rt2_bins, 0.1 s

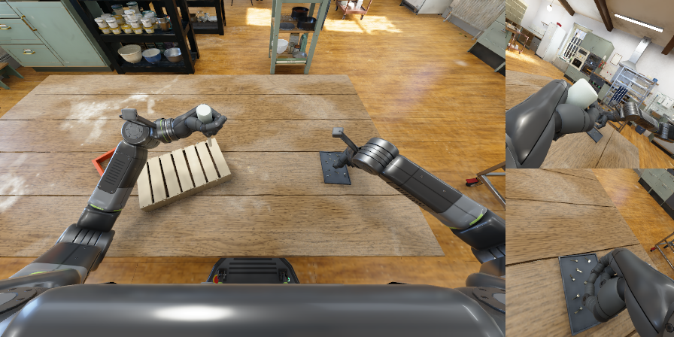R 452 -309 799, 10 22 -97, 75 -66 -8, 0, tips 18 41 105, 19 54 107, 6 45 64, -10 43 57, -22 41 52. L 420 68 1003, -40 -90 -20, -84 44 -32, 0, tips 36 -65 103, 20 -35 72, 5 -34 71, -9 -29 67, -21 -28 66. Base. Head 0 53. Camera 104 0 1322, 53 0 -85, 0 -100 0

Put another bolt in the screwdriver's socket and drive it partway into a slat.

0 127 135 136 141 129 134 255 128 128 128 128 128 128 128 128 128 128 128 127 128 128 128 124 114 139 121 133 129 255 128 128 128 128 128 128 128 128 128 128 128 128 128 128 128 128 128 128 128 128
